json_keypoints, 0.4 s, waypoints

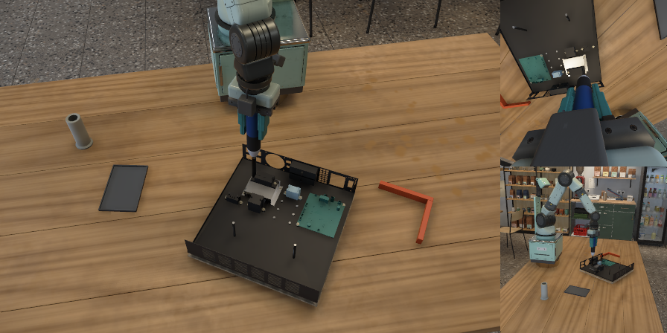R 382 -68 217, 2 -3 -100, -53 -85 1, 32. Camera 1050 -164 892, -64 8 -76, 15 99 -2
{"arm": {"points": [379.0, -65.0, 336.8, 395.6, -46.1, 216.5, 367.7, -90.3, 217.1]}}

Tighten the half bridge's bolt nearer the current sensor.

{"arm": {"points": [377.9, -65.2, 334.2, 392.1, -49.9, 214.1, 369.6, -85.9, 214.3]}}
